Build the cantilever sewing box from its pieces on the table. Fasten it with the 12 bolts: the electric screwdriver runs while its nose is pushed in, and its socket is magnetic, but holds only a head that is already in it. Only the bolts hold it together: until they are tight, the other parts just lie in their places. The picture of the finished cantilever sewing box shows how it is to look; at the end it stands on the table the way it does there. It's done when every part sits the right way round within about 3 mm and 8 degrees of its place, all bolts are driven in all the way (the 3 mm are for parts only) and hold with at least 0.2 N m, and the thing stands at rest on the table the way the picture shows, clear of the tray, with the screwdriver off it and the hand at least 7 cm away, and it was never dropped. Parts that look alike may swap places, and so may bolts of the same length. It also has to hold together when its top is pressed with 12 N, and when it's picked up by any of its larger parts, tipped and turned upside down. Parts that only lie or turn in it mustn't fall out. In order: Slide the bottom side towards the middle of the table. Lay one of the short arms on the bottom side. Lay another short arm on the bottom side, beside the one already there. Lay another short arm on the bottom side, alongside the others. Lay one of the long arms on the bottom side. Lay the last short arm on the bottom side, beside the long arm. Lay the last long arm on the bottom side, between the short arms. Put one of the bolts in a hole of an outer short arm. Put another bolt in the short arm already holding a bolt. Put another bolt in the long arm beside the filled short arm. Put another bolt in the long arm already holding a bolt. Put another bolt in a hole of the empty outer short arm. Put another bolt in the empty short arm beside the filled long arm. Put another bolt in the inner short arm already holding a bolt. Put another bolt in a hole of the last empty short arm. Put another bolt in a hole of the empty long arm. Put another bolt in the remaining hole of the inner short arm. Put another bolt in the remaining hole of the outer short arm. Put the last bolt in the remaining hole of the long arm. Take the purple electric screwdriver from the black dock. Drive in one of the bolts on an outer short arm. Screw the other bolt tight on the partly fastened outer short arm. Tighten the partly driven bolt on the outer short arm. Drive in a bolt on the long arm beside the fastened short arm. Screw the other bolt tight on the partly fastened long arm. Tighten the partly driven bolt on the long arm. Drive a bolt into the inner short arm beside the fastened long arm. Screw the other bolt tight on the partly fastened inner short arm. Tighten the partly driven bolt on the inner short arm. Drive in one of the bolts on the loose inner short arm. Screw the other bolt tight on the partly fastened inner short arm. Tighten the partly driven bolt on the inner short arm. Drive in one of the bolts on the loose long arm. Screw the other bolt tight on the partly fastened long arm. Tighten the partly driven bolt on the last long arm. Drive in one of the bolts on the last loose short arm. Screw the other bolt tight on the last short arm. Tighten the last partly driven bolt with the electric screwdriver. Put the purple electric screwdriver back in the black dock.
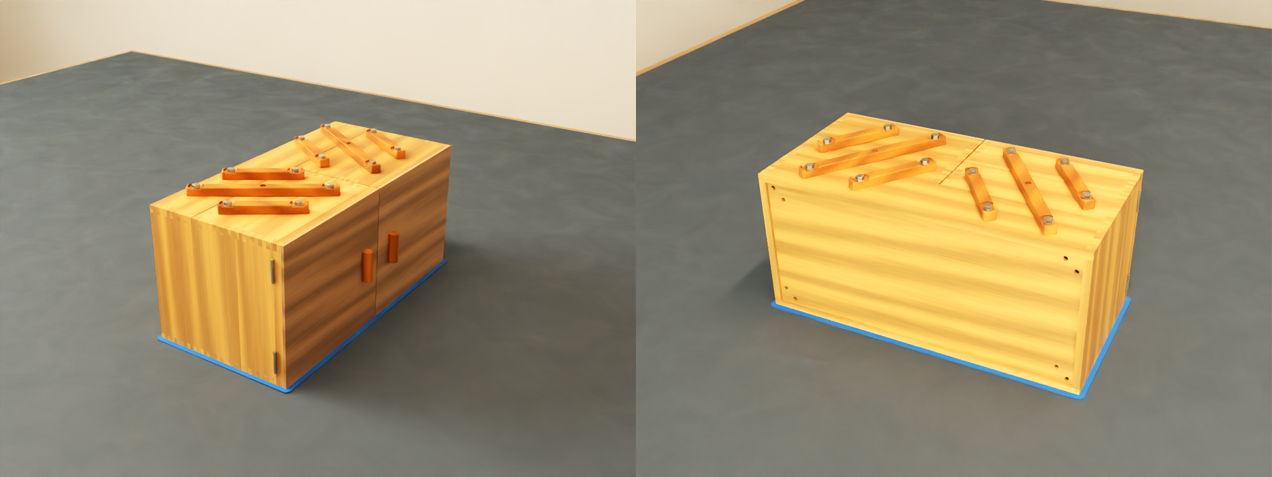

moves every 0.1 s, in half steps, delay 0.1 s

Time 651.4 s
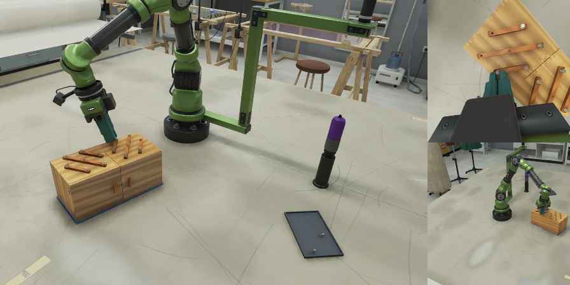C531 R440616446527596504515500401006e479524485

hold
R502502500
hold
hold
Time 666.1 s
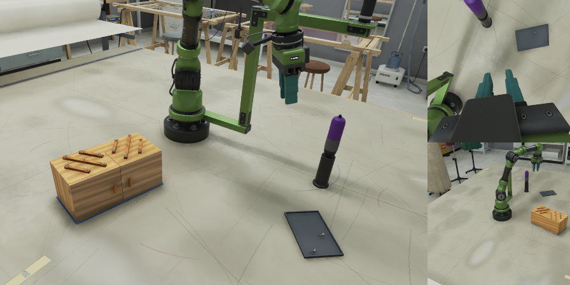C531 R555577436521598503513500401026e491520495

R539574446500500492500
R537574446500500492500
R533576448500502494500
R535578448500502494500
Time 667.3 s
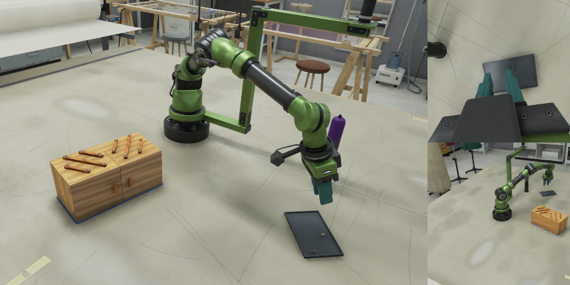C531 R578626404535594505512501401026e506552457

R530578462
R519564475498500496500
R507544488
R502520494
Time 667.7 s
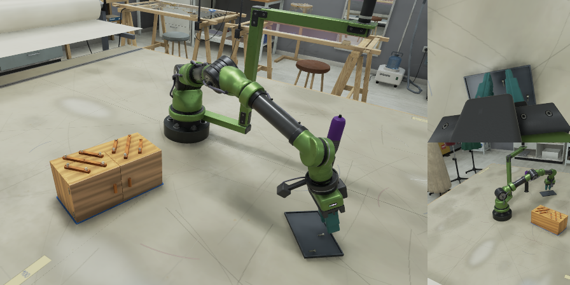C531 R584640398538593505512500401026e512567451

R500506498
hold
hold
hold
hold
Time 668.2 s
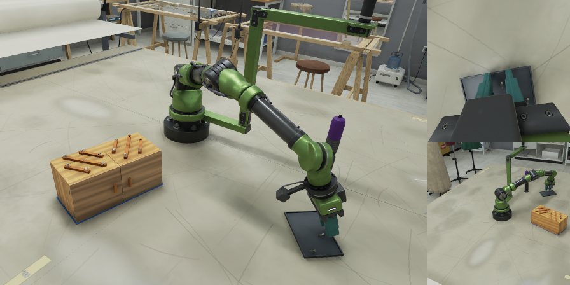C531 R584642397538592504512500401026e512568451

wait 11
R500500500500500500496
R498502498
R496504496
R496504496500500500496
R498504498
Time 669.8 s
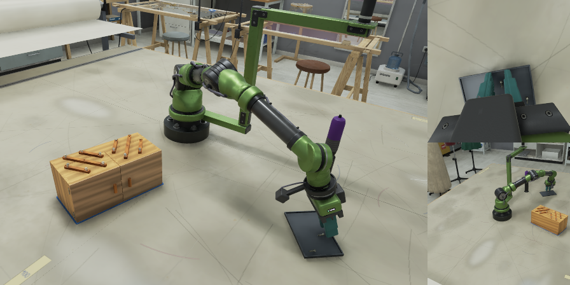C531 R583642397538592504512500401018e512568451

R500502498500500500496
R500502500
R500504500500500500497
R500506500
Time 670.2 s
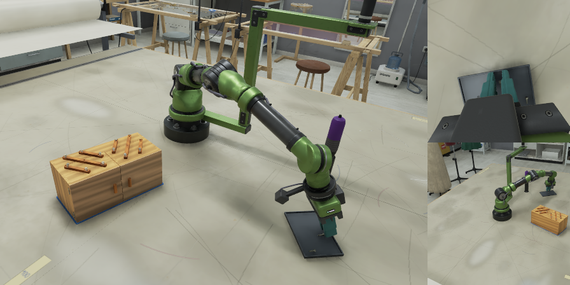C531 R583643397538592504512500401011e512569451

R500506500
R500506500
R500508500
R502506500
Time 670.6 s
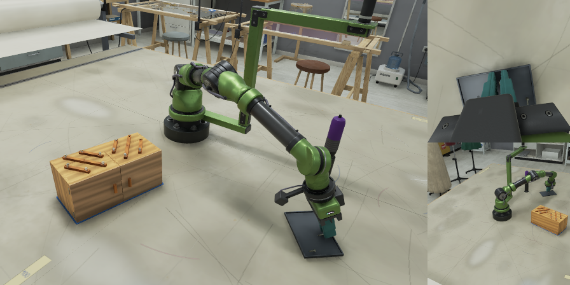C531 R583644397538592504512500401011e512569450

R502504500
R500504500
R500504500
hold
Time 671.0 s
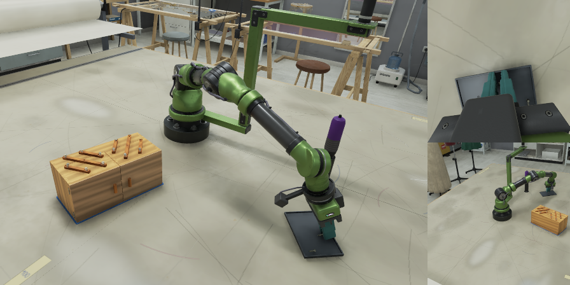C531 R583645397538592504512500401011e512570450

hold
R500502500500500500497
hold
R500502500500500500506
hold
R502502500500500500497
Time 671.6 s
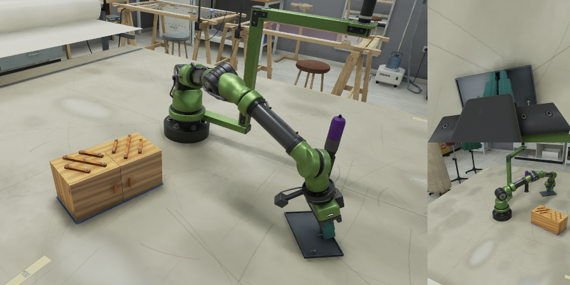C531 R583645397538592504512500401007e512570450

hold
R500502500
R500502500500500500506
R500500500
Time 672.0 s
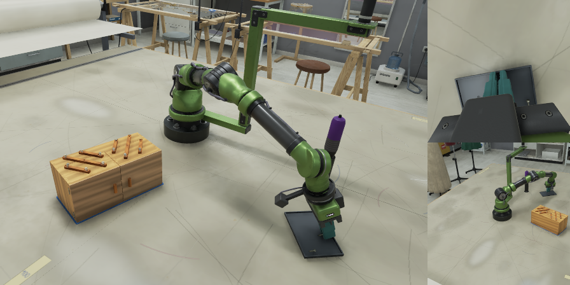C531 R583645397538592505512500401006e512570450

R500500500500500500506
hold
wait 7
R500494500500506500500
R498484500500514500500
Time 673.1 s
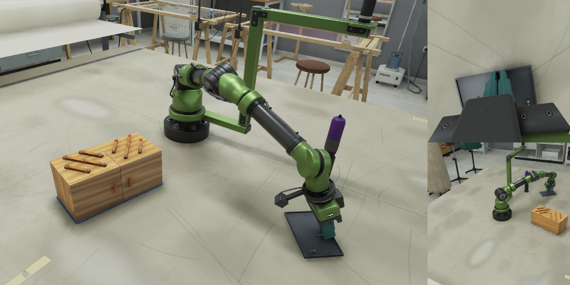C531 R583645397538592505512500401006e512570450

R494478500500528500500
R492482502500546500500
R490490503500558500500
R490496504500564500500
